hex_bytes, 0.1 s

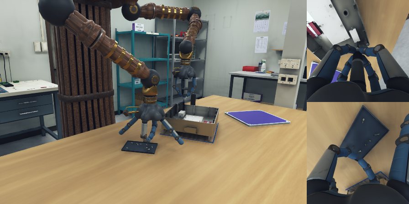R -12 406 876, 0 100 0, 35 0 94, 10, tips 0 -15 163, 145 0 159, 0 15 163, -146 0 157. L 194 271 1265, 1 100 1, -100 1 -1, 22, tips 0 20 178, 21 0 178, -1 -22 177, -21 1 177. Base. Camera 1198, 0 25 97, 100 -1 0

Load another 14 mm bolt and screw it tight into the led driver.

800800800800800800F28800800800800800800800800800800800800800800800800800800F5E800800800800800800800800800800800800800800800
